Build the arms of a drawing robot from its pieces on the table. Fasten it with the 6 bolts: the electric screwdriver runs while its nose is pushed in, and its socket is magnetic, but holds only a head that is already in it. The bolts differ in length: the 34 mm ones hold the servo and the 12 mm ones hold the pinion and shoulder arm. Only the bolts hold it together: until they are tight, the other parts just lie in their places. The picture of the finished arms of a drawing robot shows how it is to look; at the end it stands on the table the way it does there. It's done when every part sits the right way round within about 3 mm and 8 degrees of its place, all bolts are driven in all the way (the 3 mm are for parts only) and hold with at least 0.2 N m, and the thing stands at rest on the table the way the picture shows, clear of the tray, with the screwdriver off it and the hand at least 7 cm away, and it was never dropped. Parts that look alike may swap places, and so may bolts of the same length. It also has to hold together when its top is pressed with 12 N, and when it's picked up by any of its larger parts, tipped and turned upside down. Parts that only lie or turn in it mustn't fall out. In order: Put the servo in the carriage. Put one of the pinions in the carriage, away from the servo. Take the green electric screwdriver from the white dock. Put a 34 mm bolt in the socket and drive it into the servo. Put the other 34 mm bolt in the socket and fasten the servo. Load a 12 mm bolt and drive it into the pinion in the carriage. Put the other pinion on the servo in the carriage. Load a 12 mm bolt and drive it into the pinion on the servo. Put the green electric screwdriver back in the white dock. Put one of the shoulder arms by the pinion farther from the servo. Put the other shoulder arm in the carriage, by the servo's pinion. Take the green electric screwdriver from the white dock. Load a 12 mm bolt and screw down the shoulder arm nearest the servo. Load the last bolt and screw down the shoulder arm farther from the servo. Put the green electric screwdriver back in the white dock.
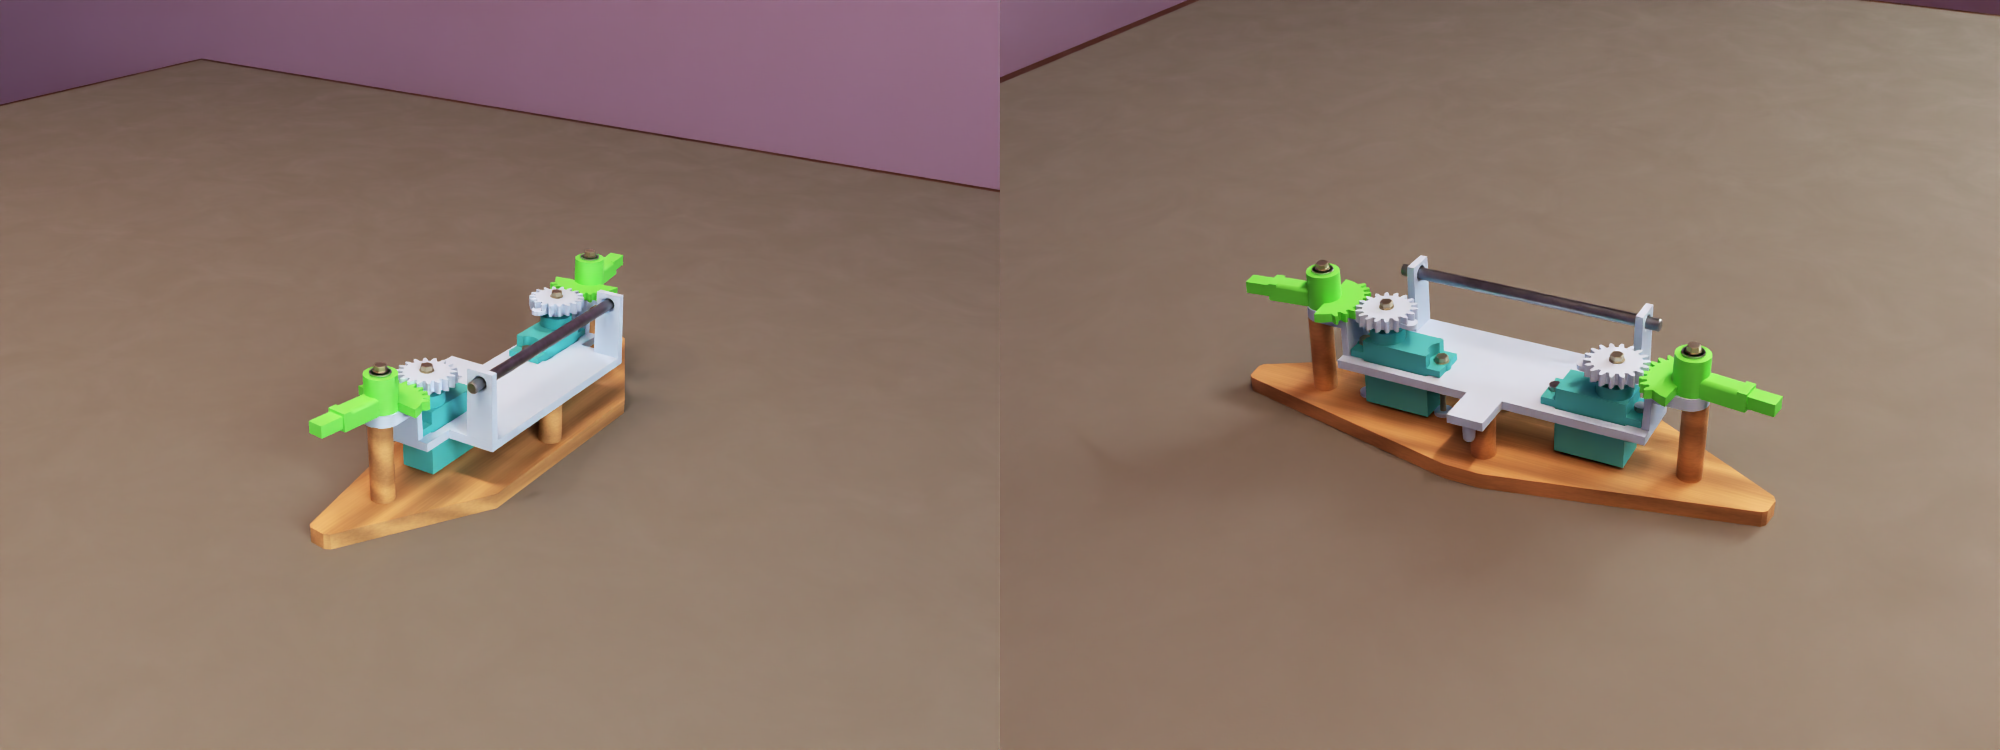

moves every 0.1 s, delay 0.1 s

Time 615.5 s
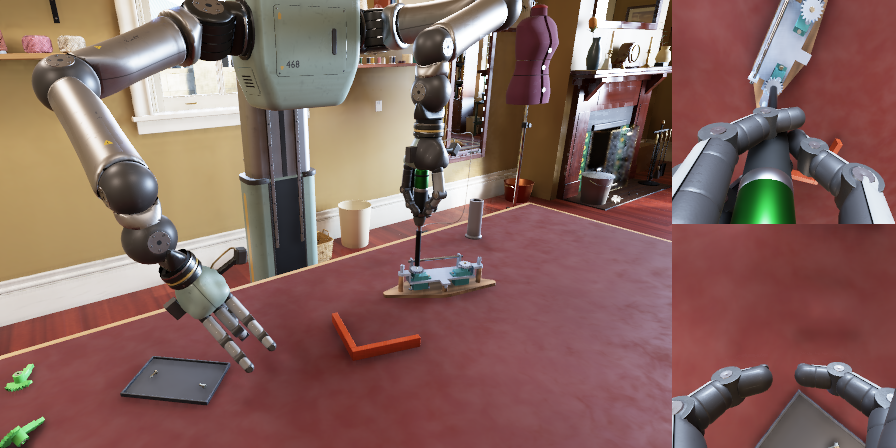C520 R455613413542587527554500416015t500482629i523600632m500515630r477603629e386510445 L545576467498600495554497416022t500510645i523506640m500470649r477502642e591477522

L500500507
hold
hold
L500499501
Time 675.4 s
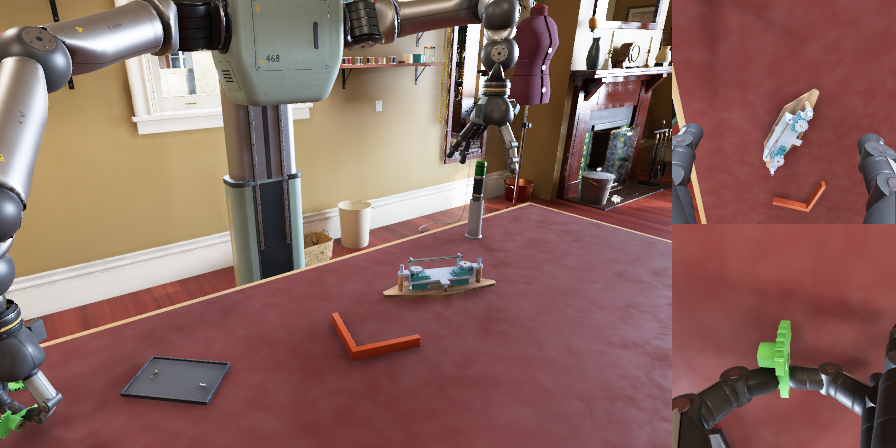C520 R387621372500600500403500525004t500488628i523587642m500509628r477578645e382500432 L588560500497600495554497416126t500572646i523400631m500427647r477400631e603469573

Lt500503499
hold
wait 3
Rt500505499
hold
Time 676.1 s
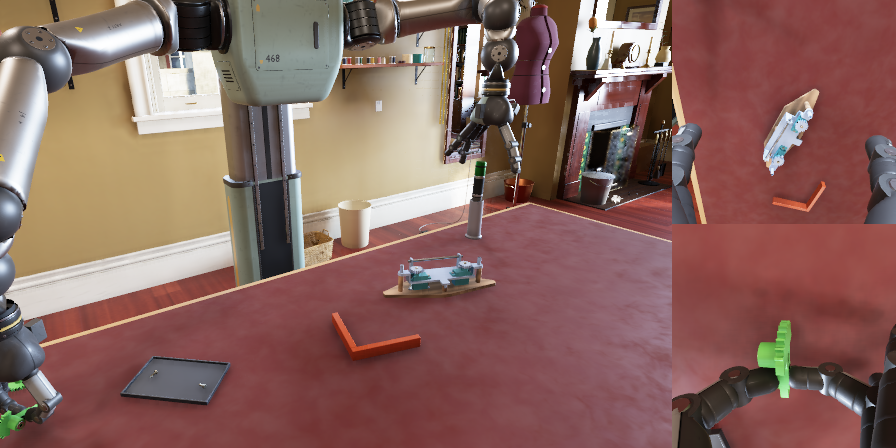C520 R387621372500600500403500525004t500488628i523587642m500509628r477578645e382500432 L588560500497600495554497416126t500576645i523398630m500426647r477398630e603469573

hold
hold
R503498503500499499500t500506498
R508496506501497498500m500487491
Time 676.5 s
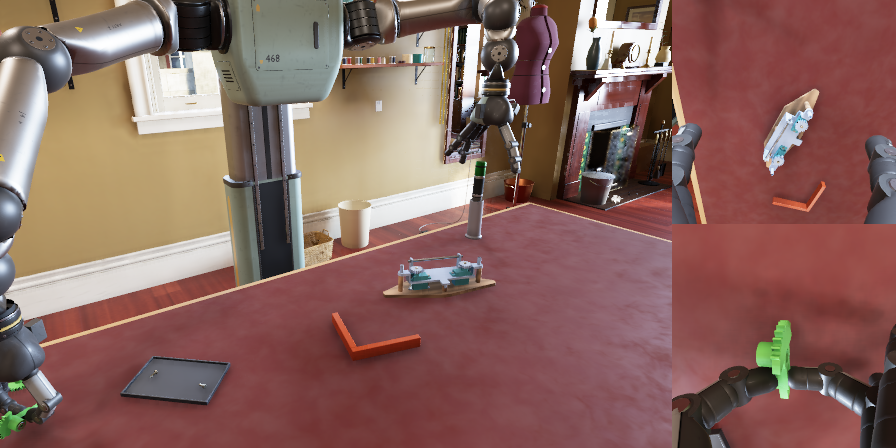C520 R387621373501600500403501525004t500487629i523587642m500509628r477578645e382500432 L588560500497600495554498416126t500576645i523398630m500426647r477398630e603469573

R515493511502495497500
R523490516503493495500 Lt500498500m500501499
R529489520504491493500 L498500500500502500500t500497501m500504501
R534488524504489491500 L495501498499504500500t500492503i500502501m500511504r500502501
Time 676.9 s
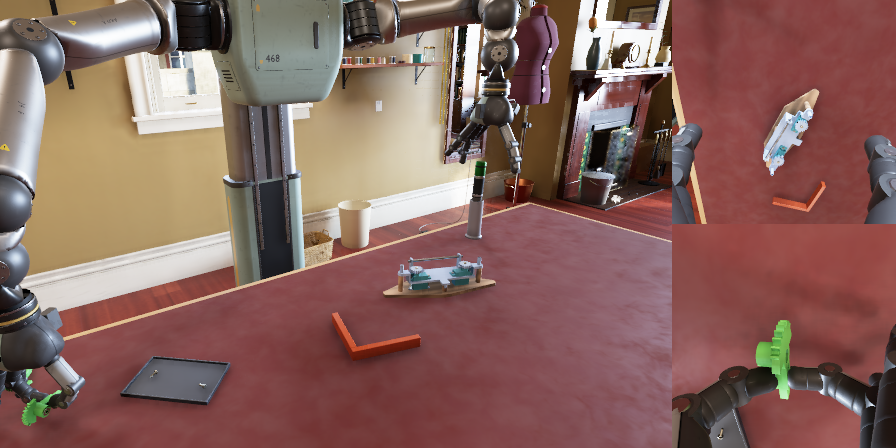C520 R397618379508600505401507515004t500487629i523587642m500509628r477578645e379496432 L587560500497600495553498415126t500574645i523398630m500428647r477398630e603469573

R536488526504489490500 L490503495499507501500t500482505i500504503m500527506r500504503
R537488527504489490500 L485504492498511501500t500475505i500506505m500538504r500506505
R536488526504489490500 L482505488497514501500t500473504i500506505m500540500r500505504e499498485
R537488524504488490500 L480506486497516501500t500474500i500506505m500536494r500505503
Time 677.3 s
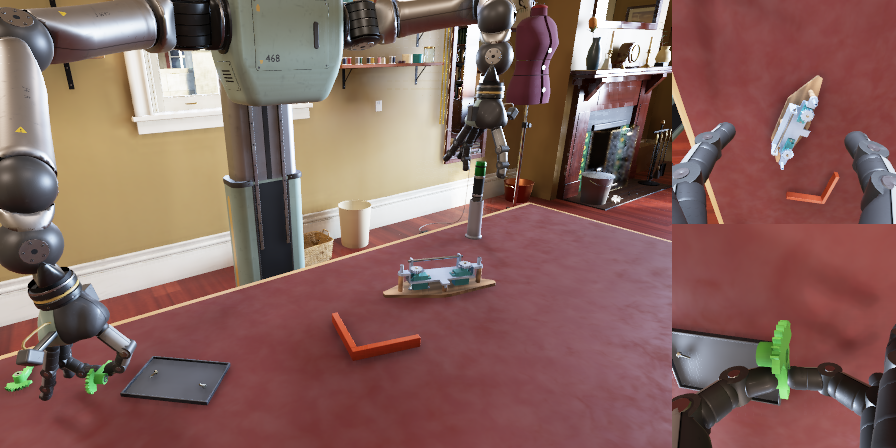C520 R413613390521597512402521498004t500487629i523587641m500509628r477578645e375493434 L581562496495600493540496408069t500552650i523403634m500465652r477407637e602469569

R538489524504488489500 L479507485497517501500t500512495i500496497m500481495r500497497
R539490526503489489500 L479508485497518502500t500498494i500492493m500484496r500488490
R538491527502489489500 L478507486497518502500t500501495i500493494m500481497r500485488
R539491527502489488500 L477506486496518501500t500495497m500494498
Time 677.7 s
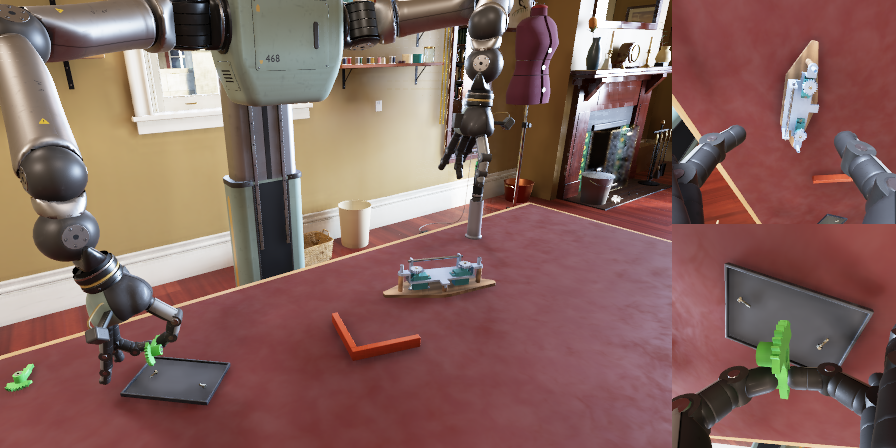C520 R430609400533592521409537483004t500487629i523587641m500509628r477578645e374492434 L572565489491599491514493401070t500548647i523400632m500460647r477402633e602469561

R539491527502490488500t500507497 L476506485496517501500t500503498i500496496m500492499r500496496
R539492528502490488500 L476507484496517501500t500502499i500497497m500499500r500499499e496501479
R539491528501490487500 L476507484495518501500t500501500
R538491528500490487500e506503498 L477506484495518501500t500494500i500498498m500511500r500501501
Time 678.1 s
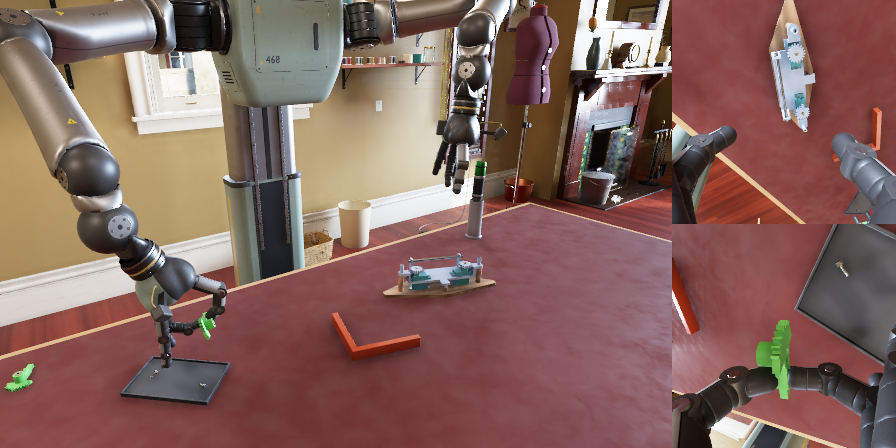C520 R448606412545584529420553470003t500488629i523587641m500509628r477578645e374495434 L561569482487598489487487402075t500548645i523400632m500455647r477397629e600470553

R537491527500490487500 L478506485495517501500t500484498i500501500m500525496r500505504
R539493526500490487500 L478508486495517500500t500475496i500503503m500535491r500506505
R539495526500491487500 L477509486495517500500t500469493i500505504m500538486r500506505
R540494526499492487500 L476507485495517500500t500472492i500506504m500530488r500506505
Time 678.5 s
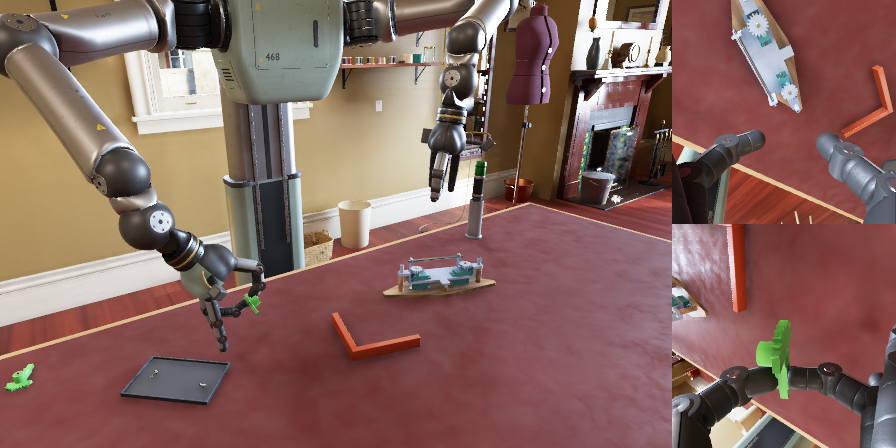C520 R468602424557573537439568458003t500488629i523587641m500509628r477578645e378497433 L550572474482597486460479411008t500522641i523405636m500495637r477404634e598471544

R538494526499492487500m500488492 L476506486495517500500t500504503i500495495m500481508r500494495
R538493526499492486500 L476506486494517500500t500508505m500477512r500493494
R538493526498492485500 L476506485494518500500t500510505i500490492m500478509
R536496526498493486500 L476507485494518500500t500503502m500494502
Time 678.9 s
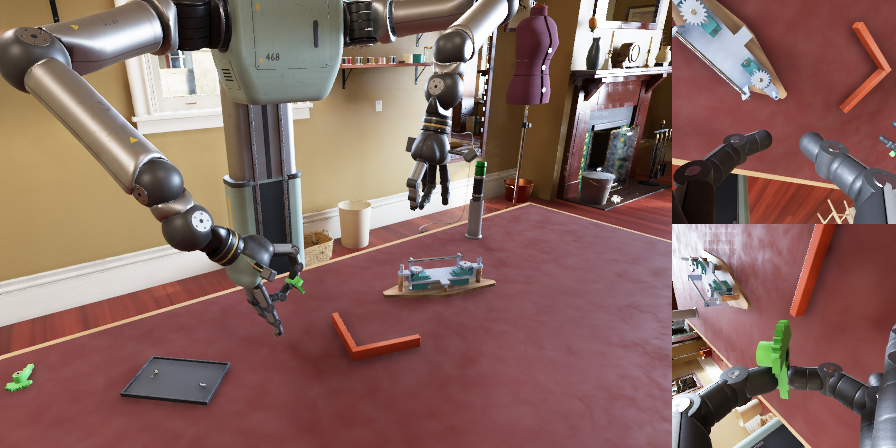C520 R483600433565563542457576451003t500488629i523587641m500509628r477578645e383502432 L540575468479596483440474424027t500524644i523400631m500478646r477399630e595474536

R536497527498493486500 L472509483493520500500
R537496527497494486500e519516496 L469510480491523499500
R538497527497494486500 L468511479491523499500e484507473
R537498526498494486500 L468511480491522499500
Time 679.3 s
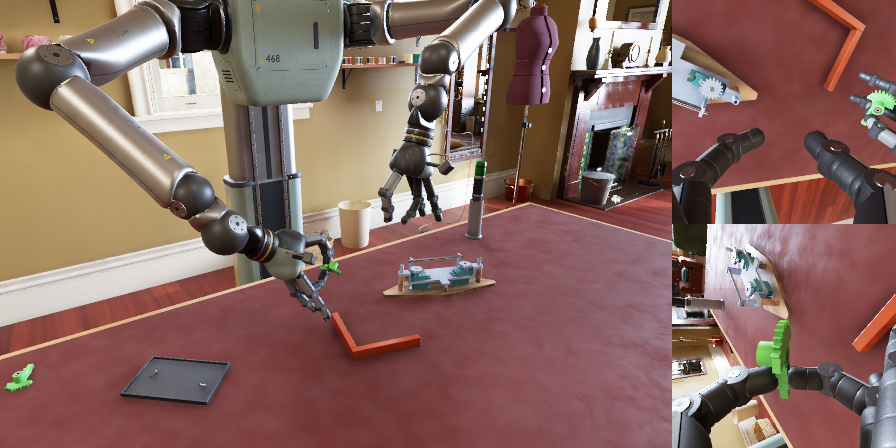C520 R499599445572551547479581445003t500488629i523587641m500509628r477578645e391509430 L527580460474594480419467451030t500525645i523397629m500477646r477398629e589477525

R534498524498495486500 L474510483492518499500
R530500522497496488500 L480512488494513499500
R522500516498498491500 L489509493497507499500
R514499511499499494500 L495506497498503500500
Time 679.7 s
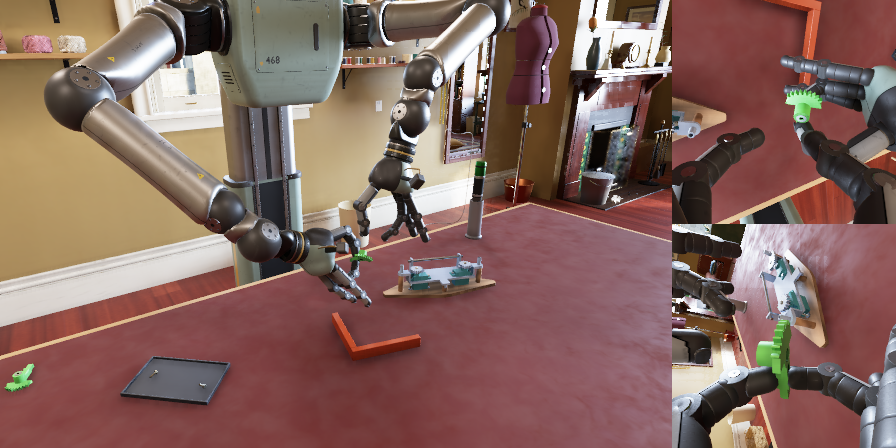C520 R513599454577538550498581441003t500488629i523587641m500509628r477578645e399516431 L518585453471593478410465473030t500525645i523397629m500477646r477398629e583480517

R507499506 L498502500
hold
hold
hold
hold
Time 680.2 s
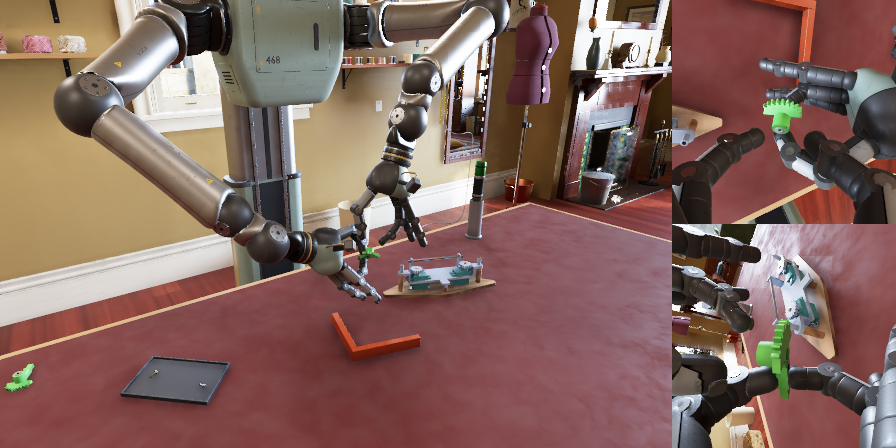C520 R514598454578538550499581441003t500488629i523587641m500509628r477578645e400518431 L518585453470593478410465473030t500525645i523397629m500477646r477398629e583481517

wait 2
Rm500488493
hold
Rt500507496
hold
L500500501
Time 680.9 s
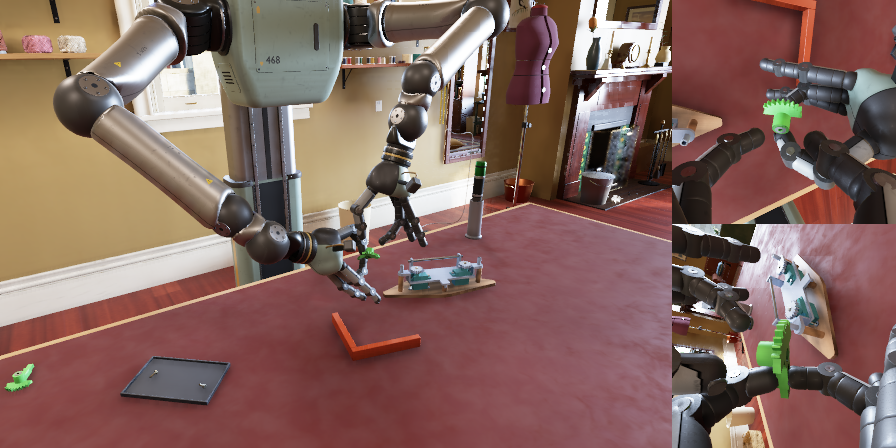C520 R514598454578538550499581441003t500488629i523587641m500509628r477578645e400518431 L518585453470593478410465473030t500525645i523397629m500477646r477398629e583481517

hold
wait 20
L500500501
L500503501498499502500
L499508501496499504500
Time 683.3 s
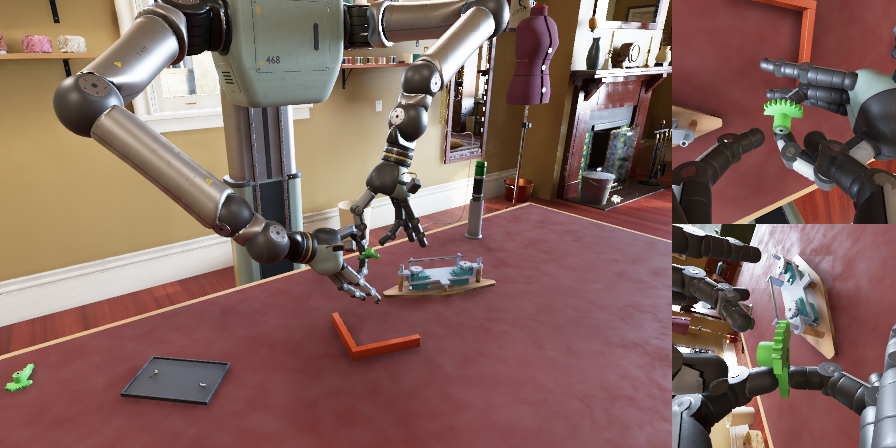C520 R514598454578538550499581441003t500488629i523587641m500509628r477578645e400518431 L517586453469592476411464473030t500525645i523397629m500477646r477398629e584482518

L498511501496499505500
L498511500496499504500
L498508499
L498505499
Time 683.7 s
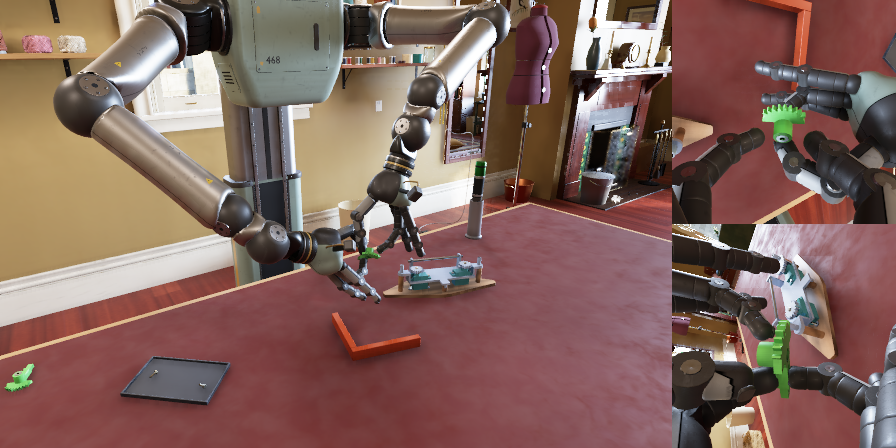C520 R514598454578538550499581441003t500488629i523587641m500509628r477578645e400518431 L517590452465589472413458474030t500525645i523397629m500477646r477398629e586487520

hold
hold
L500499501
Lt500496500m500504500
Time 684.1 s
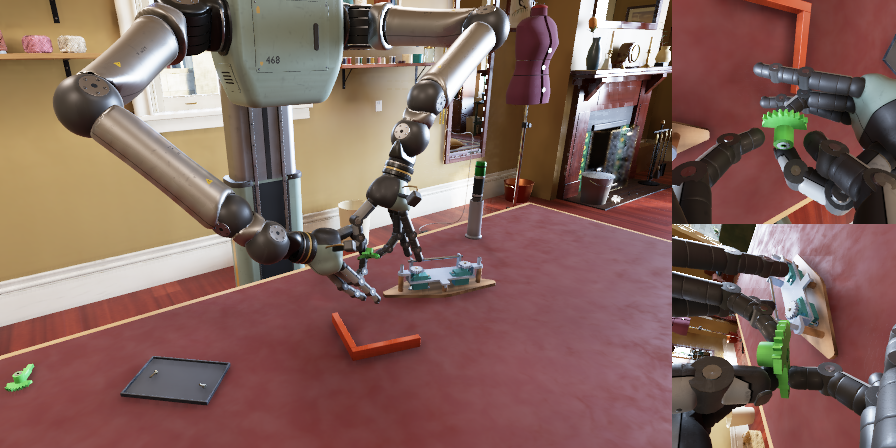C520 R514598454578538550499581441003t500488629i523587641m500509628r477578645e400518431 L516591452465589472413458474030t500525645i523397629m500477646r477398629e585488520

Lt500495500m500505500
Lt500495500m500505500
Lt500496499i500501501m500505499r500501501
Lt500493498i500504503m500510497r500505504
Lt500492497i500507506m500512496r500506505
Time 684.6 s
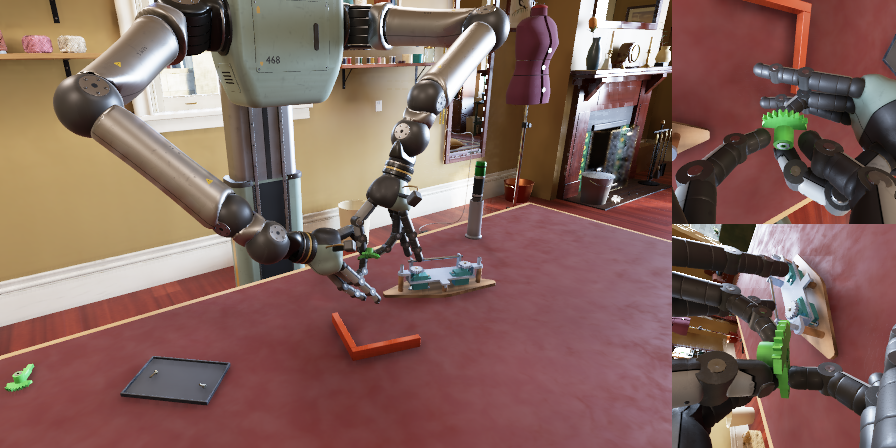C520 R514598454578538550499581441003t500488629i523587641m500509628r477578645e400518431 L516591452465589472413458474016t500519644i523398630m500485646r477399630e585488520

Lt500494498i500506505m500508497r500506505
Lt500495498i500506505m500508497r500506505
Li500506505r500506505
Lt500494498i500507505m500508497r500507505
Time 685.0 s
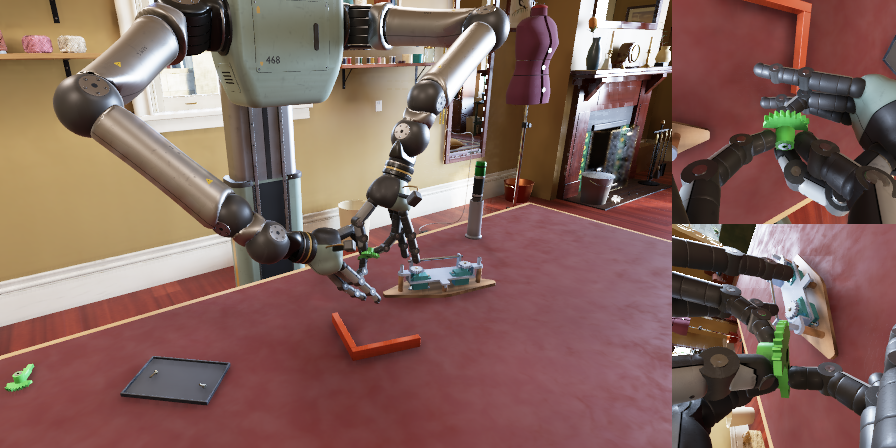C520 R514598454578538550499581441003t500488629i523587641m500509628r477578645e400518431 L516591452465589472413458474011t500517644i523406636m500487645r477406636e585488520

Lr500506504
hold
Lr500504502
Lt500495499r500504502
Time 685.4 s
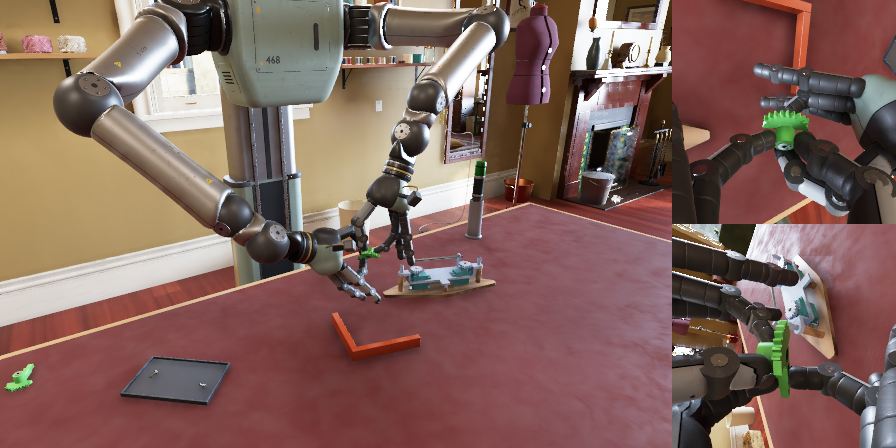C520 R514598454578538550499581441003t500488629i523587641m500509628r477578645e400518431 L516591452465589472413458474011t500516643i523414642m500487645r477413641e585488520

Lr500504502
Lm500509497r500504502
Lt500494498r500504502
Lr500504502
Lr500503501
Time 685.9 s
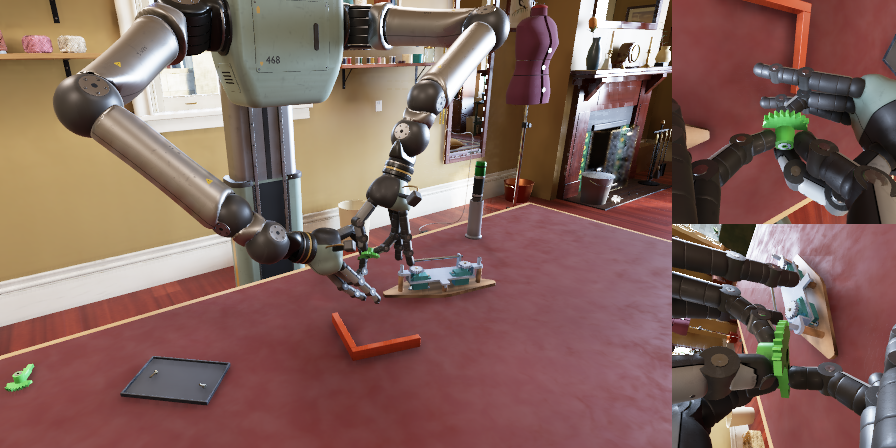C520 R514598454578538550499581441003t500488629i523587641m500509628r477578645e400518431 L516591452465589472413458474011t500516644i523415642m500487645r477419644e585488520

Lr500503501
Lr500503501
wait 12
Rt500504498i500501499m500493497
Rt500501500i500501500m500499500
Rt500499500m500500499
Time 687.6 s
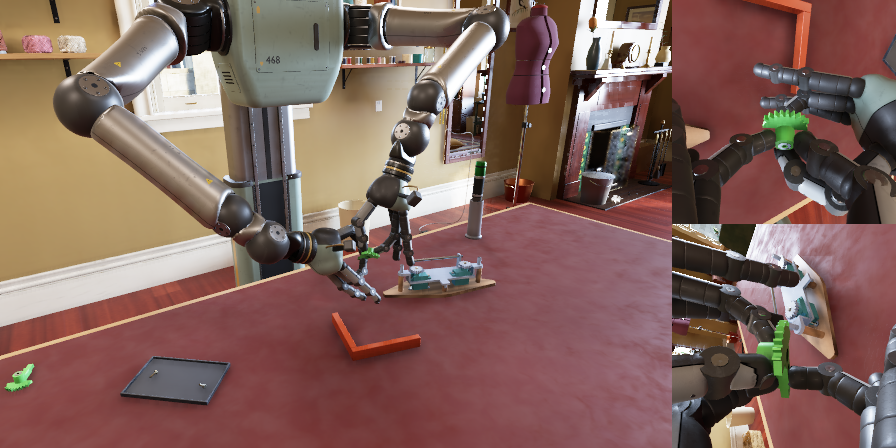C520 R514598454578538550499581441004t500488629i523586642m500509629r477578645e400518431 L516591452465589472413458474011t500516644i523415642m500487645r477422645e585488520

Ri500501499m500500499
Rt500499499m500500499
hold
Rt500497500m500502500
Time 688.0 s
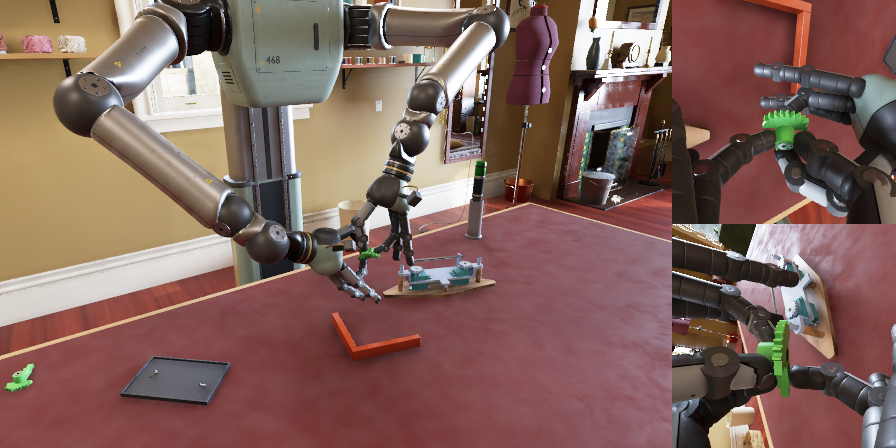C520 R514598454578538550499581441007t500486629i523586641m500511629r477578645e400518431 L516591452465589472413458474011t500516644i523415642m500487645r477422645e585488520

Rt500493500i500505497m500507500r500507497
Rt500492500i500510493m500510501r500516491
Rt500495500i500511492m500506502r500516490
Rr500515490
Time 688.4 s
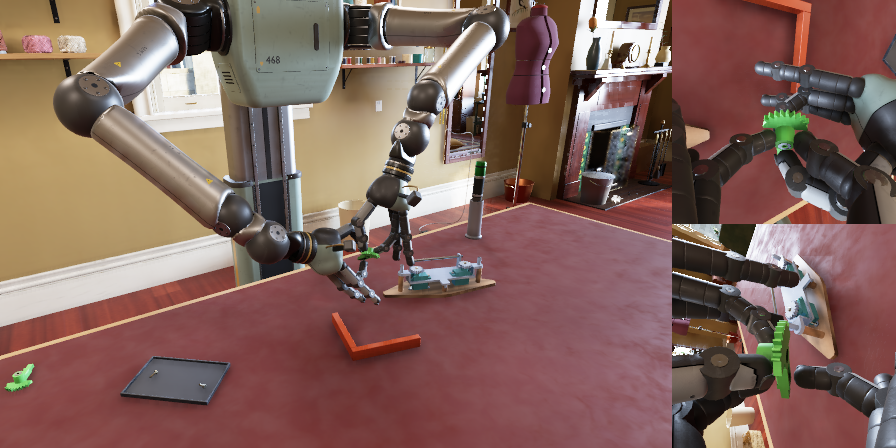C520 R514598454578538550499581441020t500480629i523593637m500518629r477588640e400518431 L516591452465589472413458474011t500516644i523415642m500487645r477422645e585488520

Ri500507494r500511492
hold
Ri500504497r500504497
R499499501
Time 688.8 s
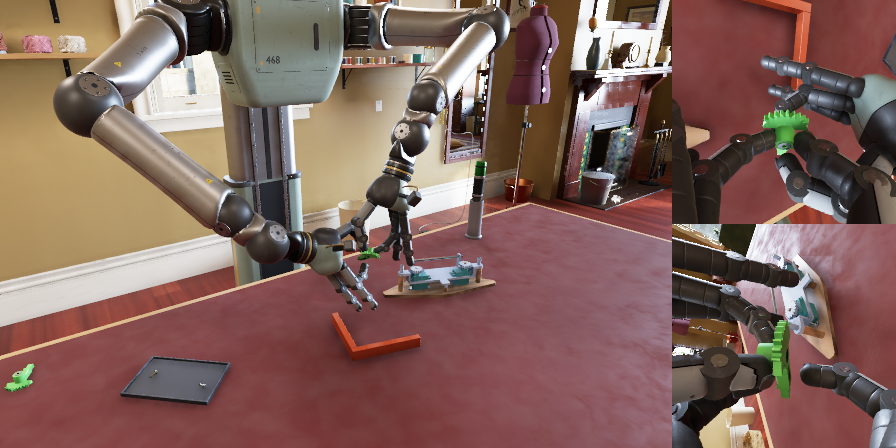C520 R514598454578538550499581441023t500479629i523601631m500519630r477601631e400518431 L516591452465589472413458474011t500516644i523414642m500487645r477422645e585488520

R497499501r500501499
R494498500
R489497499i500502498
R483497498r500503497
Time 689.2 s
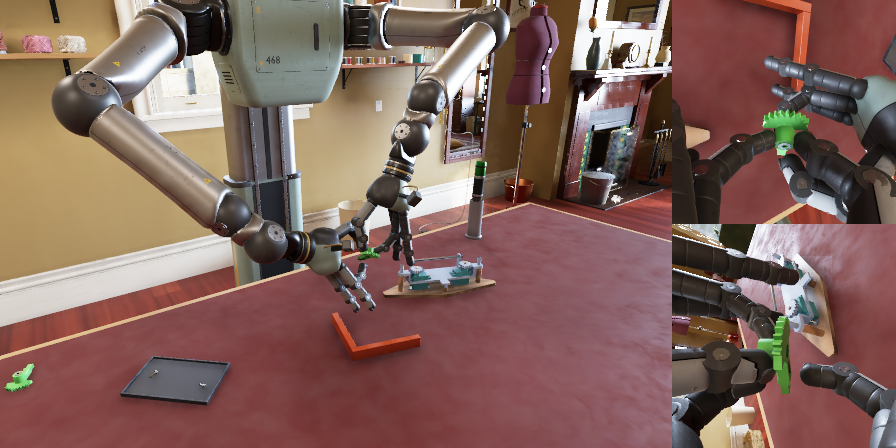C520 R512598454578538550499581441023t500479629i523601631m500519630r477600631e398517432 L516591452465589472413458474011t500516644i523414642m500487645r477422645e585488520

R478497497
R478497497
R483497498
R490497499
